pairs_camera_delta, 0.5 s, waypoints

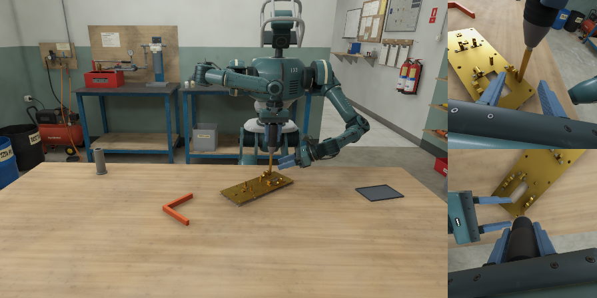R 200 -43 1218, 0 94 35, -100 2 -6, 37. L 242 63 1253, -88 34 33, 20 -35 91, 56. Base. Camera 1347, 0 -93 -37

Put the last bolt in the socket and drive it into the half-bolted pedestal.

R: position x=+0 y=+6 z=+2 rotation rx=-0.3 ry=+0.2 rz=-0.3 grip=-10 | L: position x=+0 y=+0 z=+0 | base forward=+0 left=+0 turn_left=+0.0
